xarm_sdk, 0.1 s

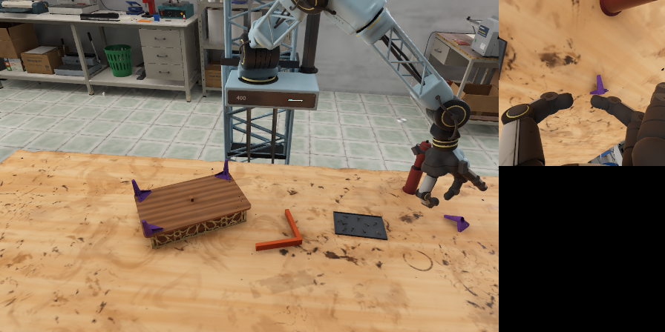R 568 570 84, 11 22 -97, -46 88 14, 28, tips 0 -26 158, 30 125 157, 0 25 160, -30 125 157. Camera 1359 60 702, -83 -6 -56, -8 100 2
arm.set_servo_cartesian([568.3, 569.5, 84.0, 171.5, 11.6, -154.0])
arm.set_gripper_position(154)
arm.move_thumb(0.0, -26.4, 157.6)
arm.move_index(30.3, 124.7, 157.0)
arm.move_middle(0.0, 24.6, 160.0)
arm.move_ring(-30.3, 124.6, 157.0)

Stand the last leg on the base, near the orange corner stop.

arm.set_servo_cartesian([549.8, 608.2, 65.8, 172.3, 13.9, -143.8])
arm.set_gripper_position(156)
arm.move_thumb(0.0, -26.6, 157.7)
arm.move_index(30.3, 125.0, 156.4)
arm.move_middle(0.0, 24.8, 160.1)
arm.move_ring(-30.3, 124.1, 157.3)
